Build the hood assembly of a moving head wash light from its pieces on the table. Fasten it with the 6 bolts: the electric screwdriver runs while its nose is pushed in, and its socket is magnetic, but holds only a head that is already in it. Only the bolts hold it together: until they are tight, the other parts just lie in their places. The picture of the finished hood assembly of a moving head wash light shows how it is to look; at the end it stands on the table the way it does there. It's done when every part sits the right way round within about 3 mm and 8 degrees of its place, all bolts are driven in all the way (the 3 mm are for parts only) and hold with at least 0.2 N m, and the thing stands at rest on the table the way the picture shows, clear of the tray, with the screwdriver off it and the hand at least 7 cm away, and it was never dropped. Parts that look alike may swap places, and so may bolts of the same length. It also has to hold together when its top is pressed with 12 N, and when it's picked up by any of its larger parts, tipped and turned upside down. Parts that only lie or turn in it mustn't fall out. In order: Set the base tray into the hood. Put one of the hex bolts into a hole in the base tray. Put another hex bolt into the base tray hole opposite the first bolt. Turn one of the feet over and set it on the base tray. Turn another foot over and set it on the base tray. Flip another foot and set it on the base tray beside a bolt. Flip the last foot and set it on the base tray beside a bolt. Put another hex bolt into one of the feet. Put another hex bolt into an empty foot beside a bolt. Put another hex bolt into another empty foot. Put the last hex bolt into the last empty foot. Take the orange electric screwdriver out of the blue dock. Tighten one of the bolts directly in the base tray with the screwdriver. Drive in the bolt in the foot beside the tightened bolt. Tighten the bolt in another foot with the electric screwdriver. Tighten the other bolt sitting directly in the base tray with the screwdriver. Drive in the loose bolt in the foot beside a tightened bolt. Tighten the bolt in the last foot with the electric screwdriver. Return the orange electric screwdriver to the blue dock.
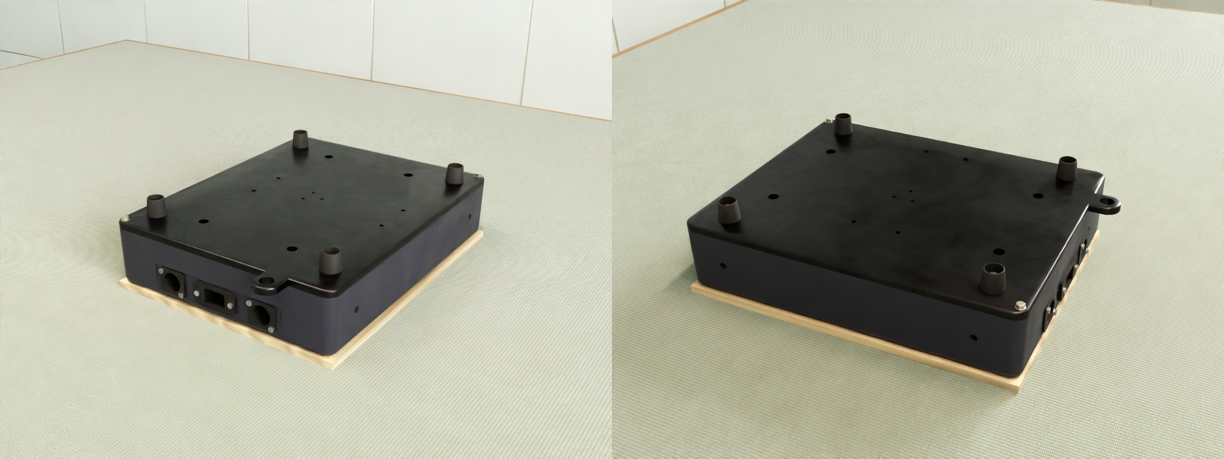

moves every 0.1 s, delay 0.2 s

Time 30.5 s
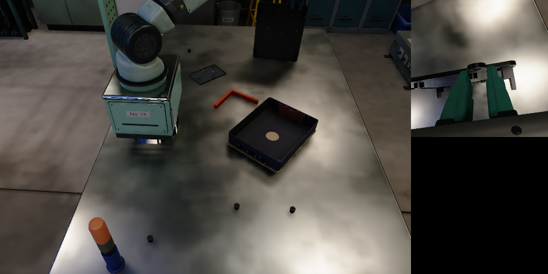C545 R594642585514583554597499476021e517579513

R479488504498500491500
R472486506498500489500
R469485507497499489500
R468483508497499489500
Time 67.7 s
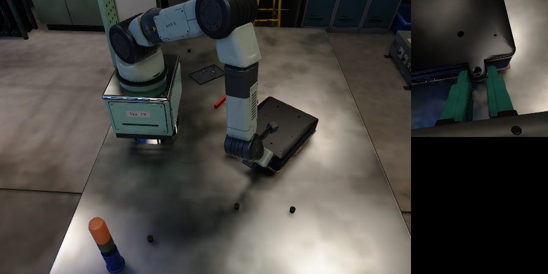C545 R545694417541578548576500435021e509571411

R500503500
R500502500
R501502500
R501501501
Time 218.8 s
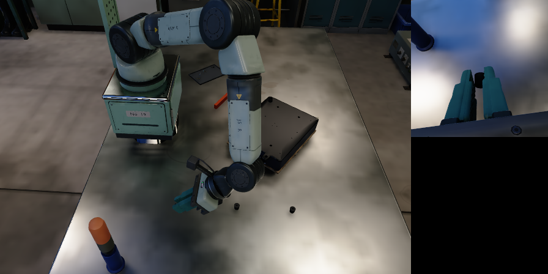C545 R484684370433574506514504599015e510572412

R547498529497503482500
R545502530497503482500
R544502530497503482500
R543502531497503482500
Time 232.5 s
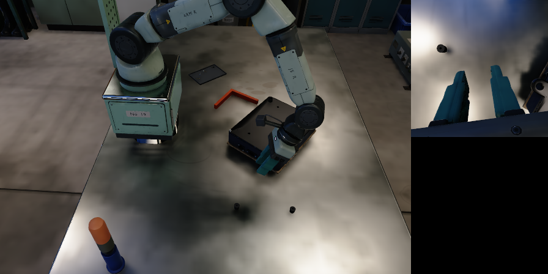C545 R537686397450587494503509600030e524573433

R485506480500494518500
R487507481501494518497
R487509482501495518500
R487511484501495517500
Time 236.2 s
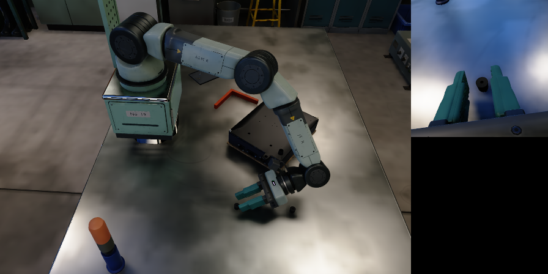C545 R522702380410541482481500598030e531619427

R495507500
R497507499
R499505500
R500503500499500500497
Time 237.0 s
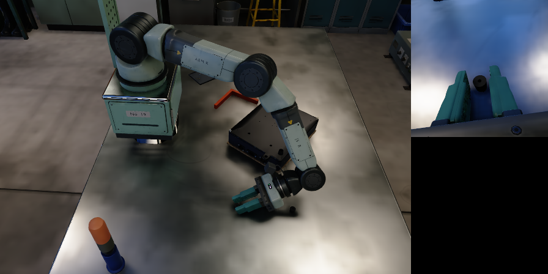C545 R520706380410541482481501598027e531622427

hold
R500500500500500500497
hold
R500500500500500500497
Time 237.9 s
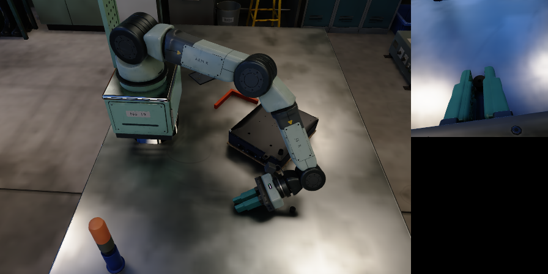C545 R520706380410541482481501598016e531622427

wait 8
R500499500501500498500
R499498500502500491500
R499497500503500485500
R500498500504500482500
R500499500504500481500
R500500500504500481500
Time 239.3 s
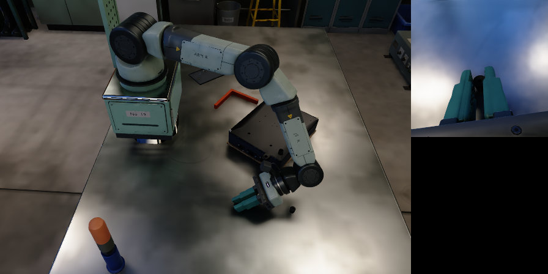C545 R519705380418555484481500598016e530607425

R500500500504500481500
R500500500504500482500
R500500500504500481500
R500501500504500481500
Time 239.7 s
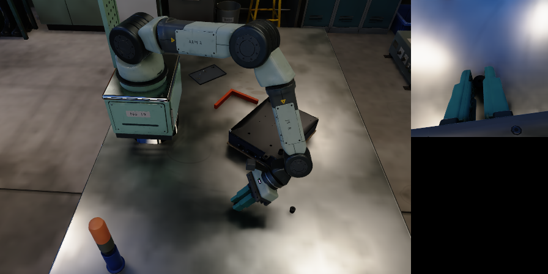C545 R519705380437576488481500598016e525591421

R500501500503500482500
R500501500503500482500
R500501500504500482500
R499502500504500481500
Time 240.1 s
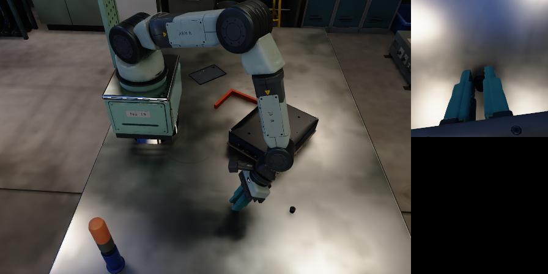C545 R519706380461592492480501598016e516579414

R499502500504500481500
R500502499504500482500
R500503499503500484500
R499503500502500491500
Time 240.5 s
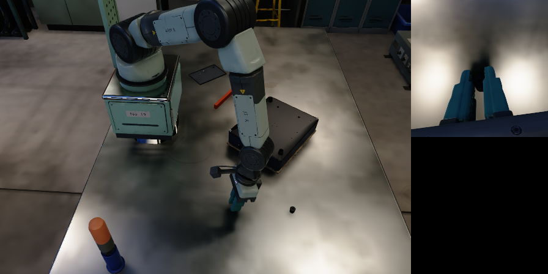C545 R519706380488599497480500598016e502573403

R498504500
R498504500
R498504500500500500510
hold
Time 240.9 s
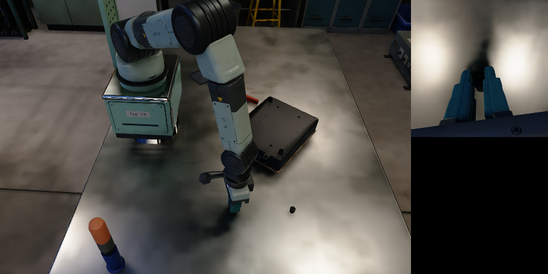C545 R519708380500600500481500598016e497573399

hold
hold
hold
hold
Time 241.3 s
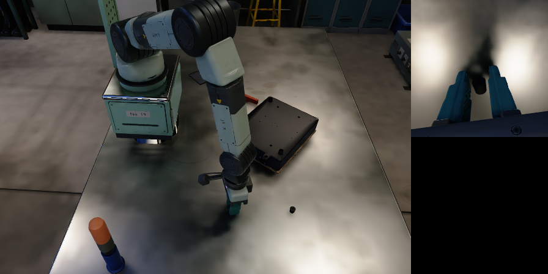C545 R518709380500600500481500598026e497573398

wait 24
R500499500499500506500
R500498500498500513500
R500497500497500517500
R500497500496500519500
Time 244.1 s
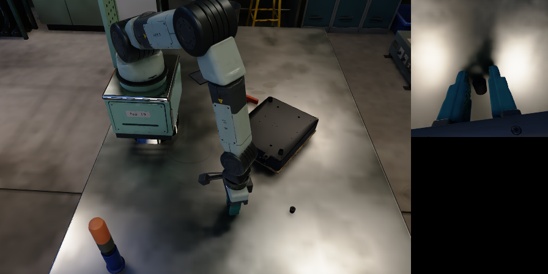C545 R518708380493600499480500598026e503574403

R500498500496500519500
R500498500496500519500
R500498500496500519500
R501498500496500519500
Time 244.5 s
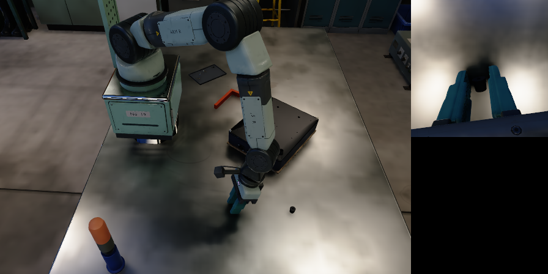C545 R518707380470595494481500598026e514578412

R501498500496500518500
R501499501496500518500
R501499500496500518500
R502499500496500519500
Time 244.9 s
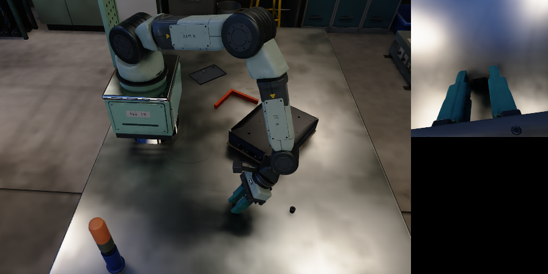C545 R519706380444582489481500598026e524589420

R501499500496500519500
R501499500496499518500
R501500500497499518500
R501501501497500518497
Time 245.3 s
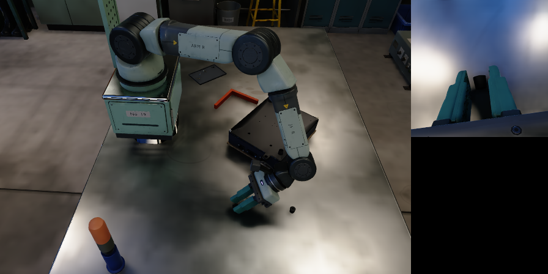C545 R519706380423562485481500598026e530604425

R501501501497500513500
hold
R500500499500500501497
hold
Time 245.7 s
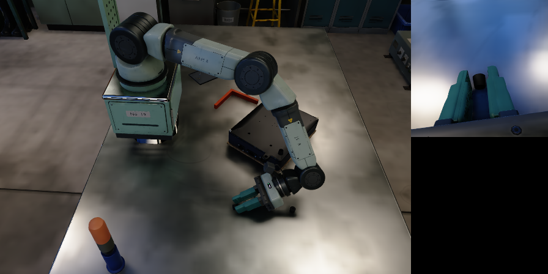C545 R520706380411541482480500598023e531621428

R500501500500500500497
hold
R500500501500500500497
hold
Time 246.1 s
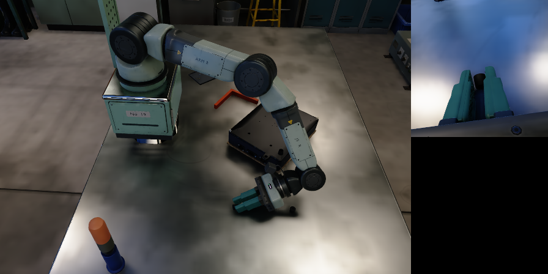C545 R520706380410540482480500598017e531622427

R500500500500500500497
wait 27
R500499500
R500494500
R500487500
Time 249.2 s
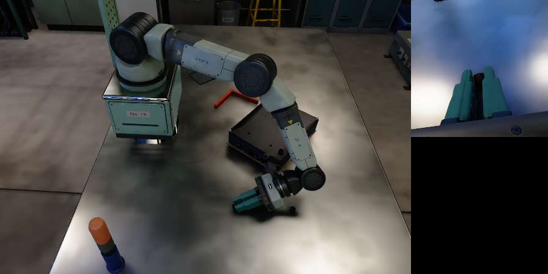C545 R520706380410540482480500598014e531622428

R503477503499500497500
R507468507498501494500
R514469516497501489500
R520474524496501484500
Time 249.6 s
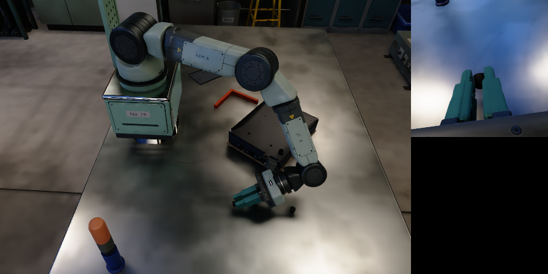C545 R521698381412543482480502598014e532610430

R524480528496501482500
R528484531496501482500
R529487533497501483500
R530489535498501482500
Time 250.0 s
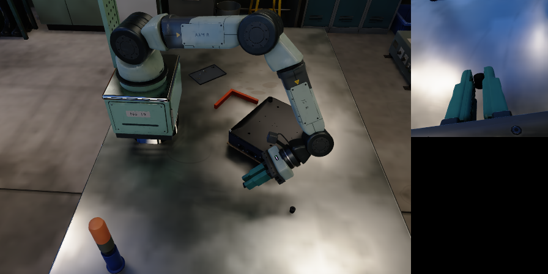C545 R530687392424562479483512598014e532588439

R531491535499501481500
R531493534500501482500
R533496535501501482500
R533499535501501481500
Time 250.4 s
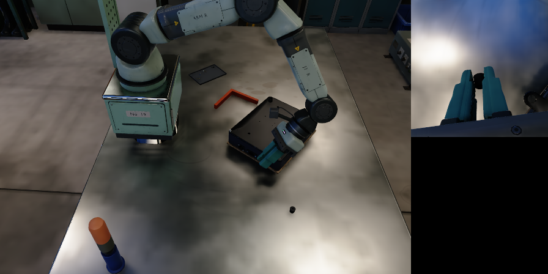C545 R541683405440577478488518598014e530577446

R532500534501501482500
R532501536502501482500
R531502536503501482500
R532501538504501481500
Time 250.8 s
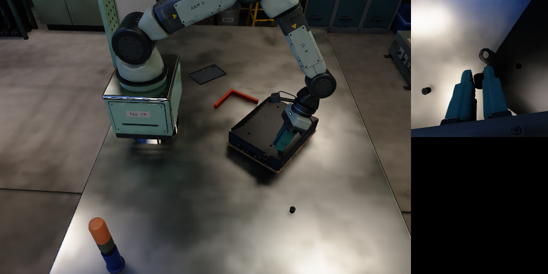C545 R556683420464591480495520598014e526569454

R531500536504501482500
R532499536505501482500
R532500537506501483500
R531499537506501483500
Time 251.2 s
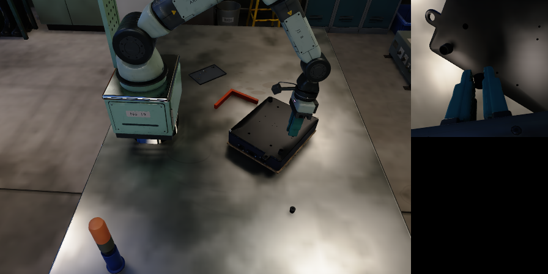C545 R570683437490598485502516599014e524564459

R530500536507501483500
R529501533507501485500
R522507526504500490500
R515513519502500495500
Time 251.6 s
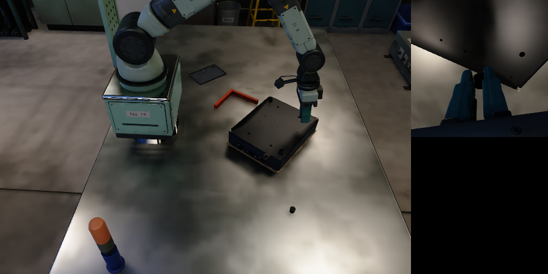C545 R584683453516599494506505600014e523562462

R508514510
R503512503501500499500
R500507500
hold
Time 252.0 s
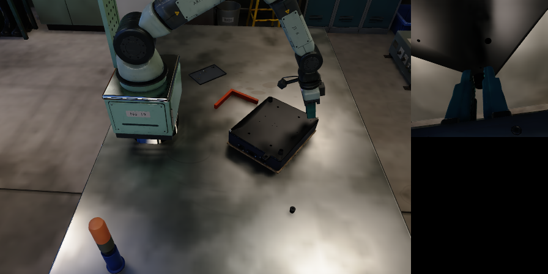C545 R591687461525597498507501600014e526566465

R500500500
hold
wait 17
R501502500
R501504500
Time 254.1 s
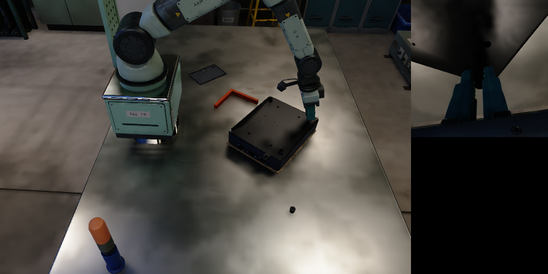C545 R591689461526597498507500600014e526568464

R501504500
R501502500
R501502500
R500502500
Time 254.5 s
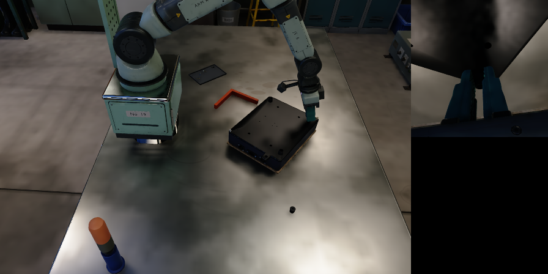C545 R591691461525597498507500600014e527569464

R499502500
R499502500
R499502500
R498502500
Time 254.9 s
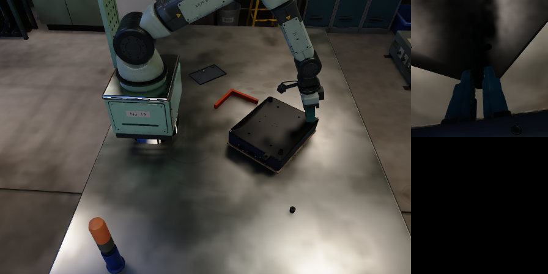C545 R591691461526597498507500600014e527569464

hold
R499502500
hold
hold
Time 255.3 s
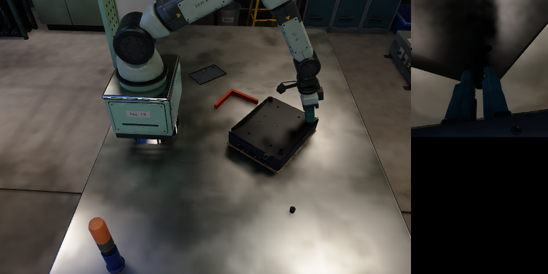C545 R591692461526597498507500600014e527569464

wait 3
R499502500500500501512
hold
R499501500
hold
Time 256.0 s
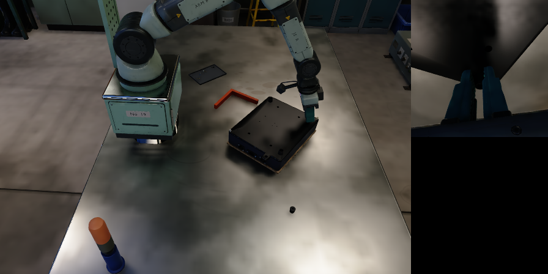C545 R591692461525597498507500600020e527569464

hold
R500500500
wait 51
R500499500
R500492500
R499484498499499500500
R496479490497498503500
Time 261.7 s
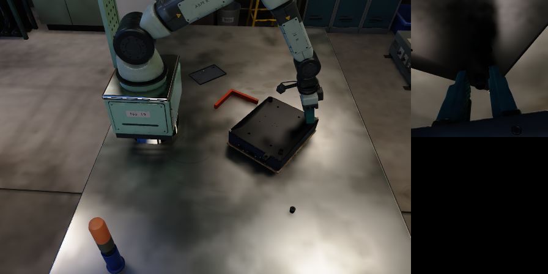C545 R591691461525597498507500600026e527568464

R494480481494496507500
R492488474491494510500
R490497471490492513504
R489502469489492514500
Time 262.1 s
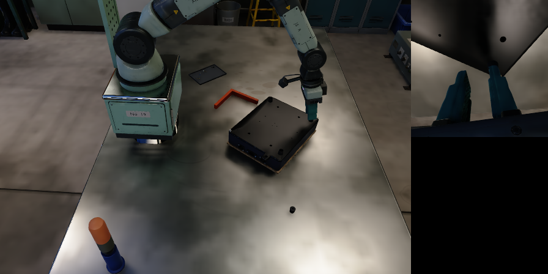C545 R589683456519598493502507600026e524564464

R489504469490492513500
R489505469490492513500
R488505467490492514500
R488504470491492514500
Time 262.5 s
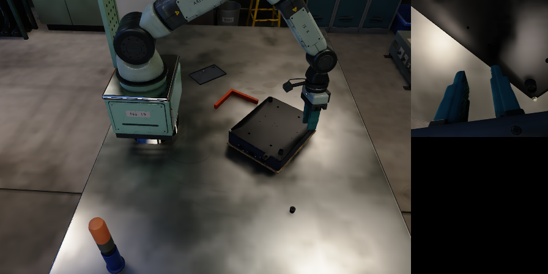C545 R584684442500598479486521597030e527568465

R488503468491492514500
R489502468491492514500
R489501467491492515500
R490500469492492515500
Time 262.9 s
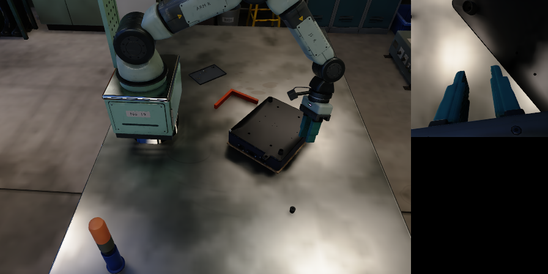C545 R578685426481591463467530589030e531577463

R490501468492492515500
R490502467493492515500
R491503468493492515500
R491503469493492516500
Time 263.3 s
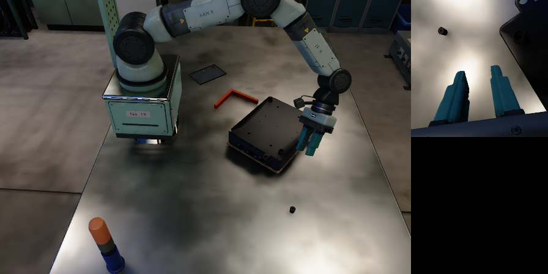C545 R574686412467580450449530581030e534585461

R491504471494492516500
R490505469494492516500
R490506469494492516500
R491508471495492516500
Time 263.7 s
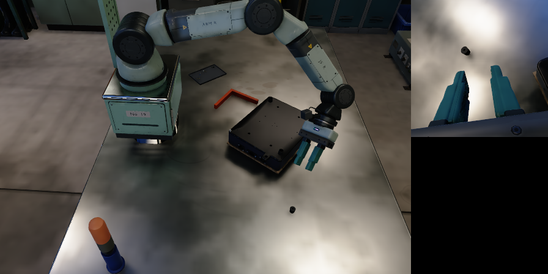C545 R570687398456565438434522571030e537597458

R491510471495492516500
R492512473496492516500
R492515474496492516500
R494518479497494511500
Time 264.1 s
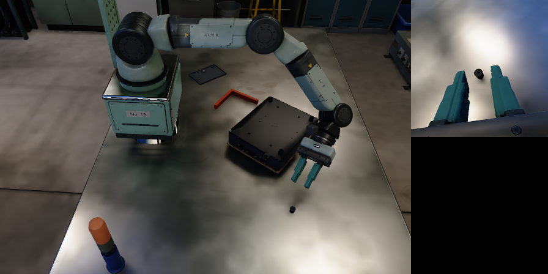C545 R566691387450551430423511562030e538606455

R494521485498496507500
R496518491499498503500
R498513495500499501500
hold
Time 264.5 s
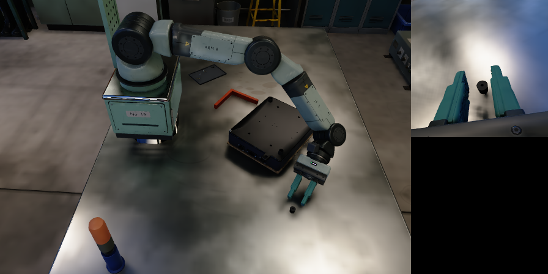C545 R563700378449540424417500556030e538623451

R500502500
hold
hold
hold
hold
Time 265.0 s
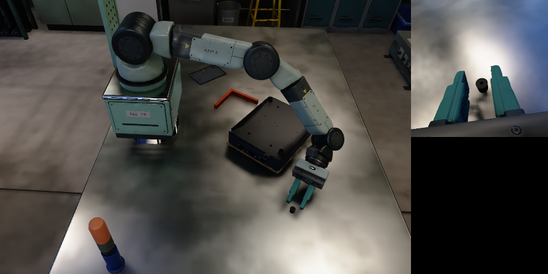C545 R563702378449541424417500556030e538624450

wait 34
R499502498
R498506496
R497508496
R498508497
R499506498
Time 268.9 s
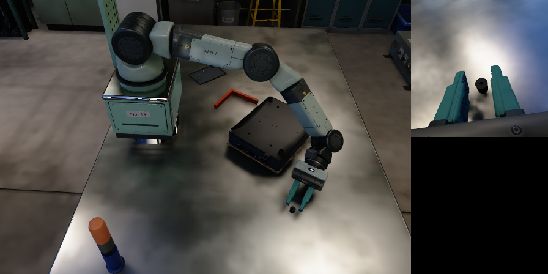C545 R562704377449541424417500556030e537626449

R499504499500500500497
R500502500
hold
hold
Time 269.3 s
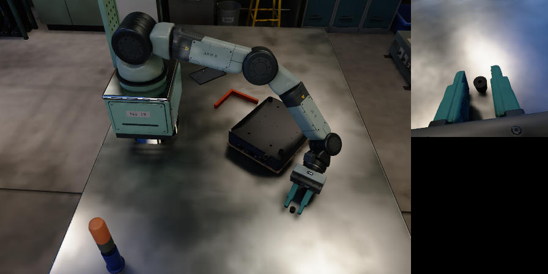C545 R562706376449541424417500556030e537628449

R500500500500500500497
hold
R500500500500500500497
hold
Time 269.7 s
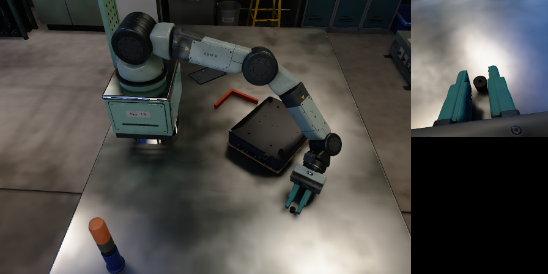C545 R562706376449541424417500556024e537628448

R501500500500500500497
hold
R500500500500500500497
hold
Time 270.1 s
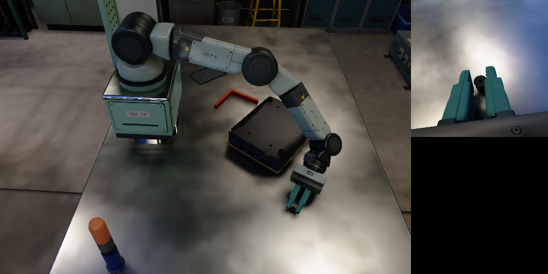C545 R562706376449540424417500556018e537628448

R500500500500500500497
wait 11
R500500500501500499500
R500499500507500495500
R499497499513500491500
R499498500515500490500
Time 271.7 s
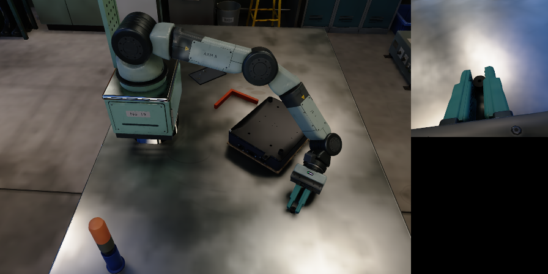C545 R562706376450543425417500556016e537624448

R499500500515500490500
R500500500516500490500
R500500500516500490500
R500500499516500489500
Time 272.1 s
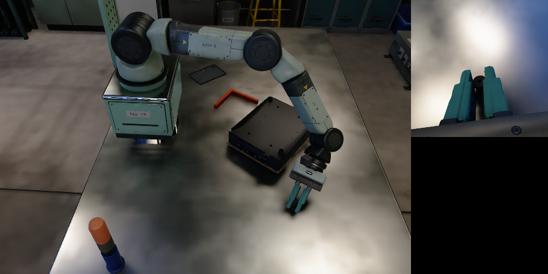C545 R562705376458565437417500556016e536607442

R500501499516500489500
R500501500516501490500
R499501500516500490500
R499501500516500490500
